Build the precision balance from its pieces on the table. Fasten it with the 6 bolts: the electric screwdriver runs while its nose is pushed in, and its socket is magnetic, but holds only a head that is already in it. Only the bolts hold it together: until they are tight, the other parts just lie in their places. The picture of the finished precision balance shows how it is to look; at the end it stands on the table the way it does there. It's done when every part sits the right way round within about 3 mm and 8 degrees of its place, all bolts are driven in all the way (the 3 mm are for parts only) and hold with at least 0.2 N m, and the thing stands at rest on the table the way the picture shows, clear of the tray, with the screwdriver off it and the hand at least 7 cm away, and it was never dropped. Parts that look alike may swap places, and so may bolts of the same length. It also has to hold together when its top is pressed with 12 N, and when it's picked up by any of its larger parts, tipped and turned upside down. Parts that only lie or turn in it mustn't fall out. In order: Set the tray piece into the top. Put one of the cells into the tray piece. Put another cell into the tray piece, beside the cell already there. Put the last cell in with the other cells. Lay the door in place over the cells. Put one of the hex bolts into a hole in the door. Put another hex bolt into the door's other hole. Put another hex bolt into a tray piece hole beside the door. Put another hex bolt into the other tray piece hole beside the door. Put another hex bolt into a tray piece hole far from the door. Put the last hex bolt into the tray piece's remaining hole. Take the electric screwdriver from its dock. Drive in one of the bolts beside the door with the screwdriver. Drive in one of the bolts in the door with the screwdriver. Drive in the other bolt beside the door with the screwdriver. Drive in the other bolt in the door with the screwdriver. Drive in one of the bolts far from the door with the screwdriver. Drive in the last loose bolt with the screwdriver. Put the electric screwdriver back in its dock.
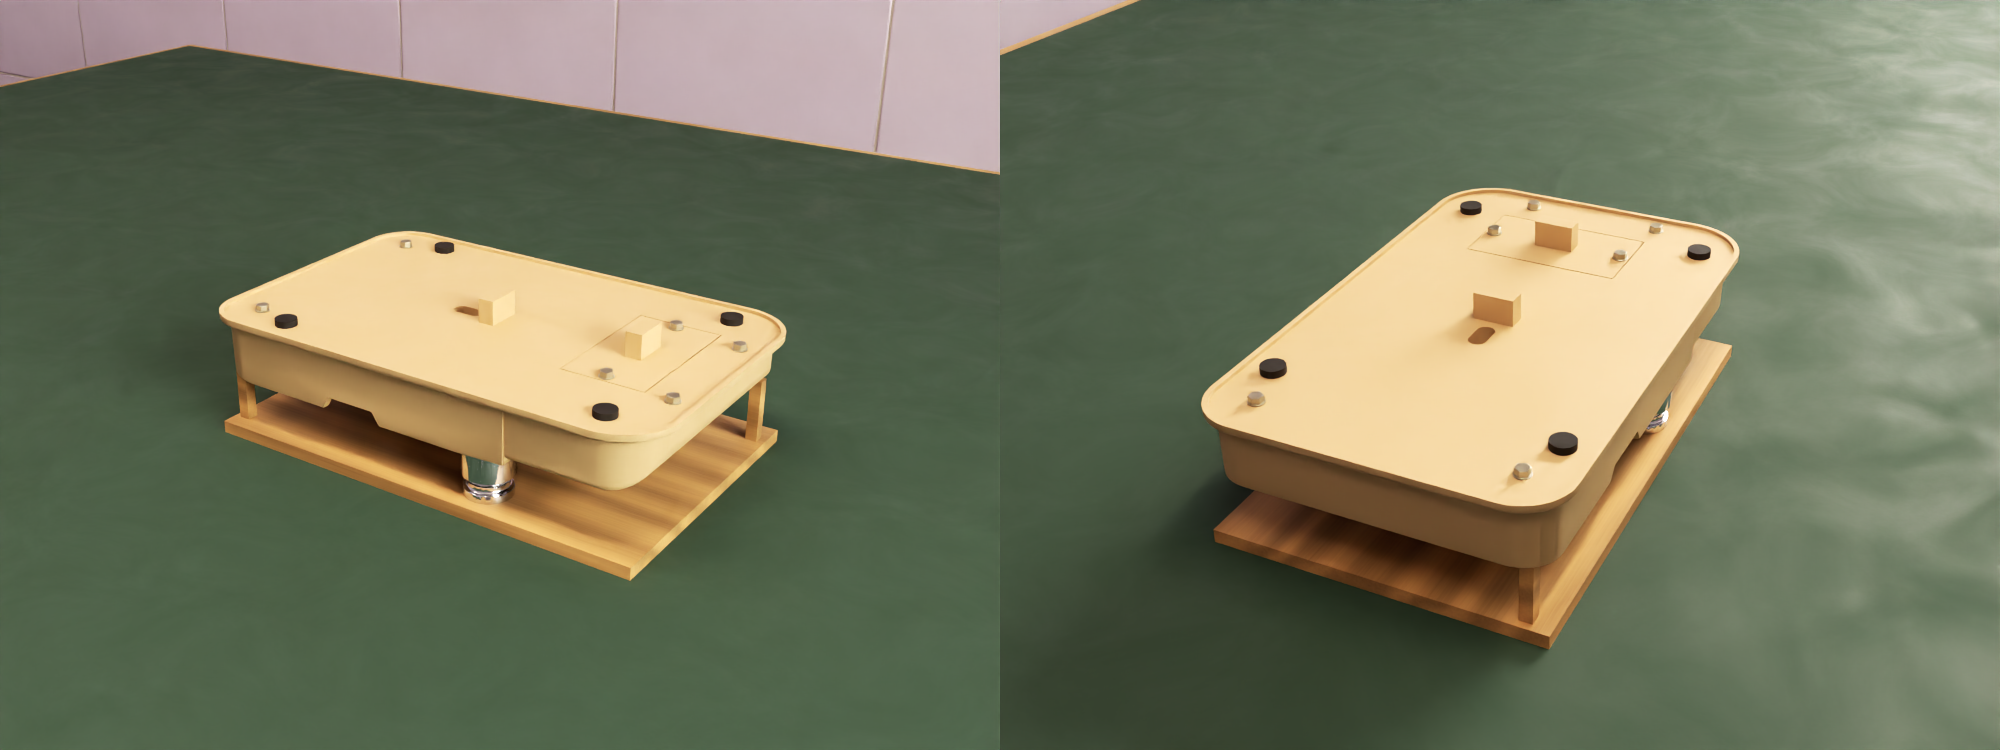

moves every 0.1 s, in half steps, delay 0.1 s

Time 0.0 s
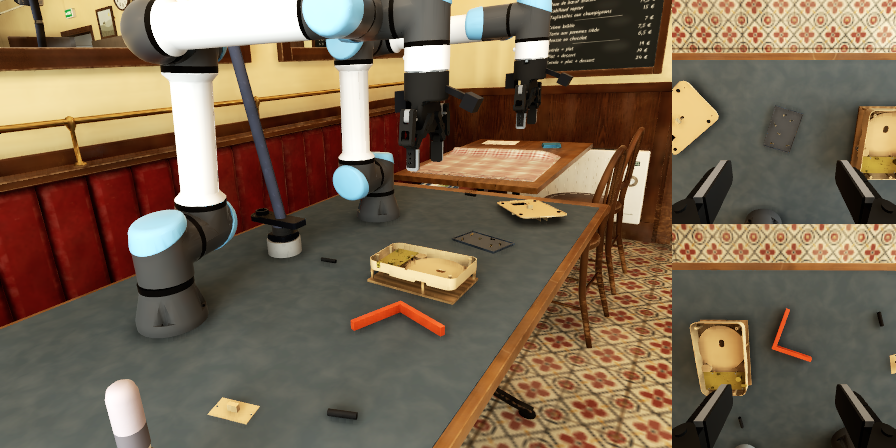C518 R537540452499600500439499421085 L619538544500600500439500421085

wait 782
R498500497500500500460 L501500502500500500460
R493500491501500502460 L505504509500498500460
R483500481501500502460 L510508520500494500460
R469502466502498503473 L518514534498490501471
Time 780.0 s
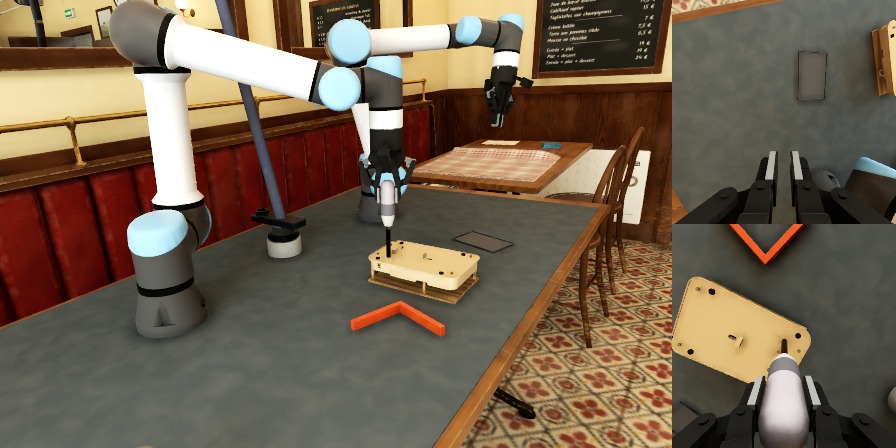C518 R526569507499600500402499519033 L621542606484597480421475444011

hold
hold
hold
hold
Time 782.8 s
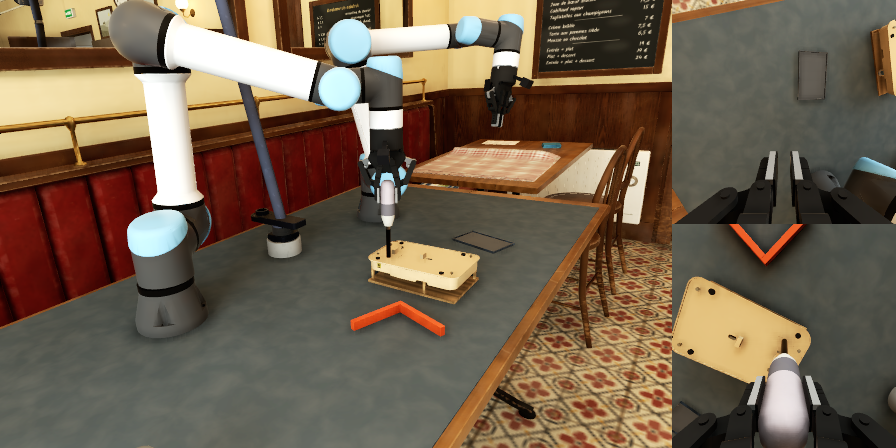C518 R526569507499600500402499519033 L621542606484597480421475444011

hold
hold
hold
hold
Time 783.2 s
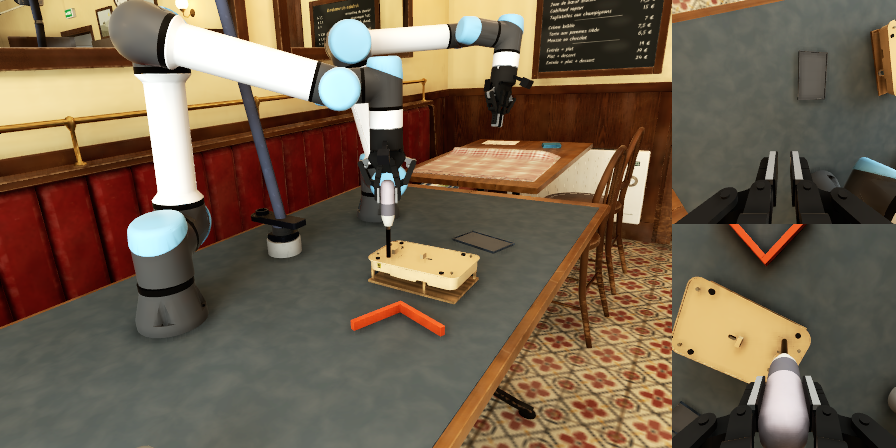C518 R526569507499600500402499519033 L621542606484597480421475444011

hold
hold
hold
hold
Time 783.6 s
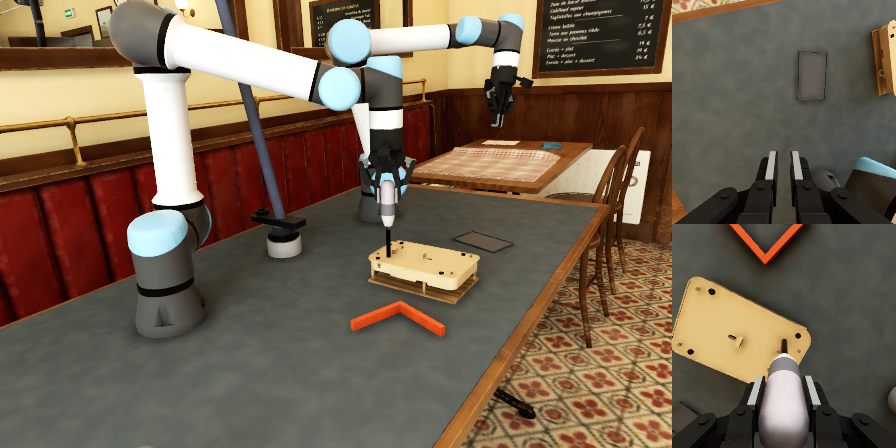C518 R526569507499600500402499519033 L621542606484597480421475444011

hold
hold
hold
hold
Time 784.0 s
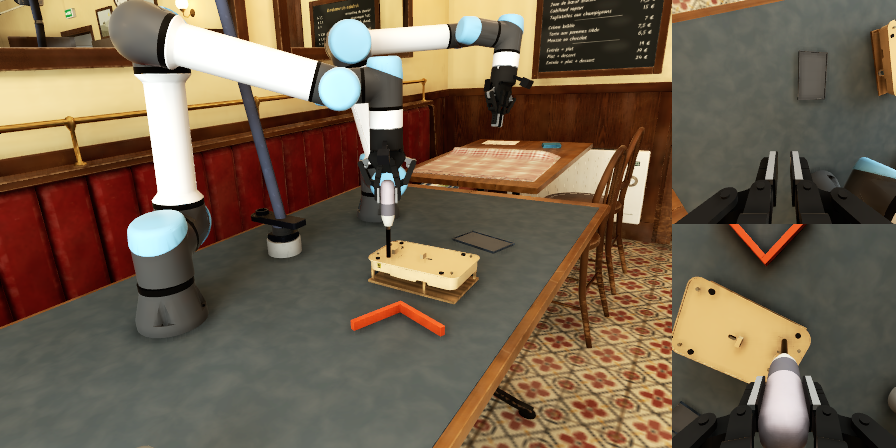C518 R526569507499600500402499519033 L621542606484597480421475444011

hold
hold
hold
hold
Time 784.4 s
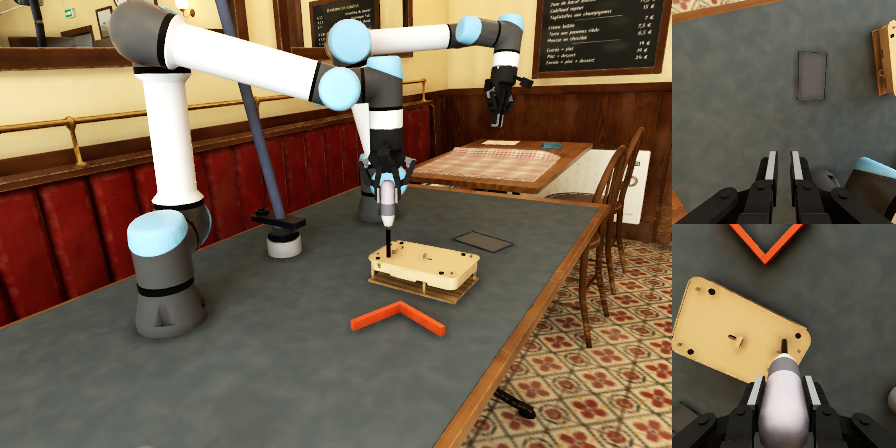C518 R526569507499600500402499519033 L621542606484597480421475444011

hold
hold
hold
hold
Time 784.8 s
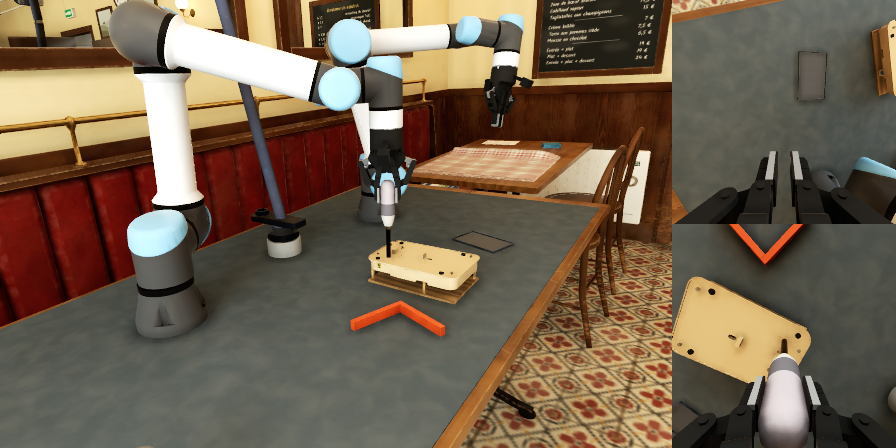C518 R526569507499600500402499519033 L621542606484597480421475444011

hold
hold
hold
hold
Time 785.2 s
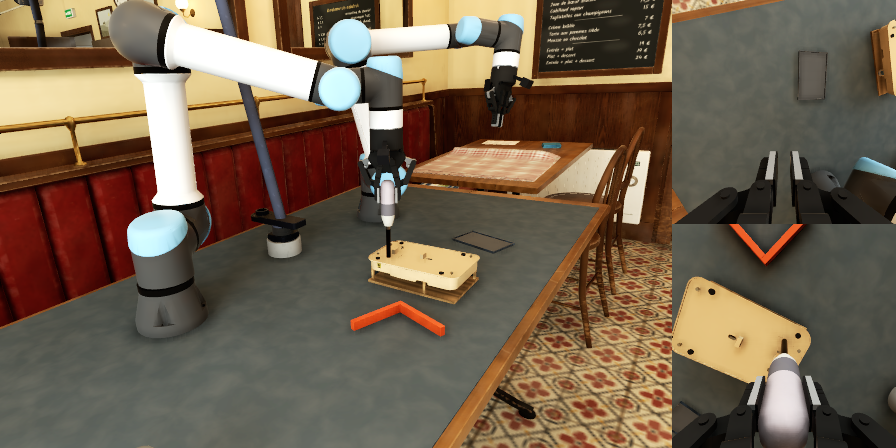C518 R526569507499600500402499519033 L621542606484597480421475444011

hold
hold
hold
hold
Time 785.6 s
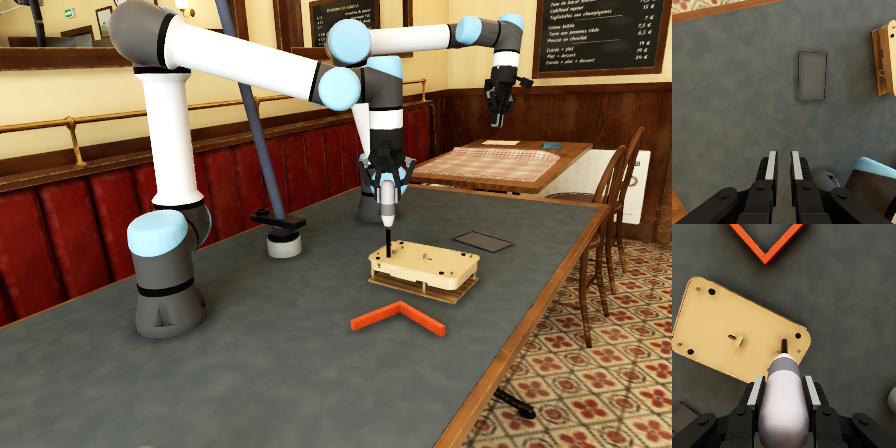C518 R526569507499600500402499519033 L621542606484597480421475444011

hold
hold
hold
hold
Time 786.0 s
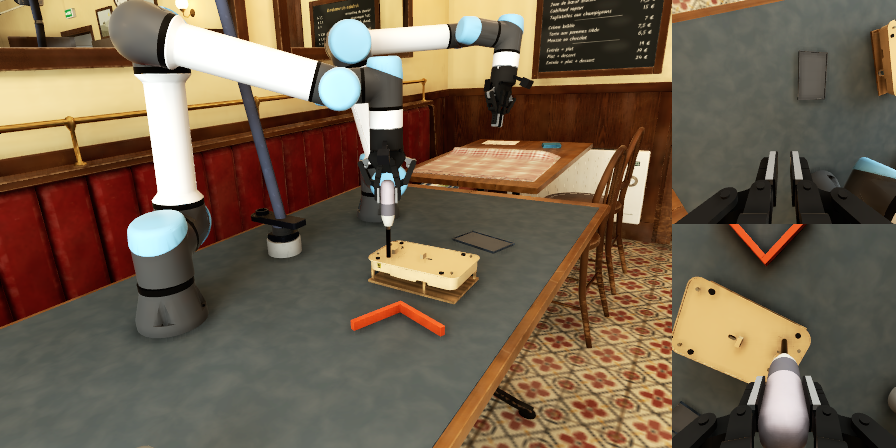C518 R526569507499600500402499519033 L621542606484597480421475444011

hold
hold
hold
hold
